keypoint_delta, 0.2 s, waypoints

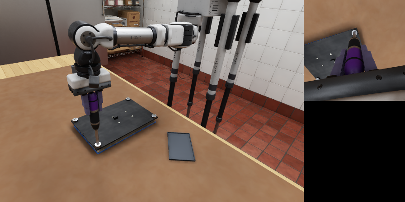R -167 335 480, 0 100 -1, -78 -1 -62, 29. Base. Camera 529, 3 52 85, 100 -6 0

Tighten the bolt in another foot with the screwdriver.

R500505498478500483524501519 B500500500
